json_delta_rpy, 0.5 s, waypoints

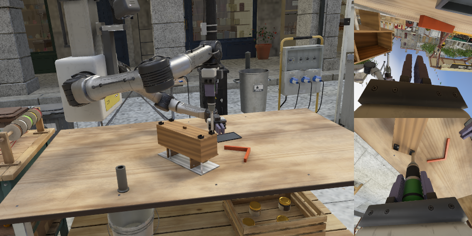R 554 -102 348, 0 0 -100, 24 97 0, 33. L 598 134 88, 30 -94 -18, 95 30 0, 9. Base. Camera 564 -1317 629, -13 94 -30, 99 11 -6

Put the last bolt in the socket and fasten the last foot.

{"right": {"position": {"x": 0.6, "y": -0.6, "z": -5.1}, "grip": 0.01}, "left": {"position": {"x": 0.3, "y": -0.1, "z": 0.1}}, "base": {"forward": 0.0, "left": -0.2, "turn_left": 0.0}}
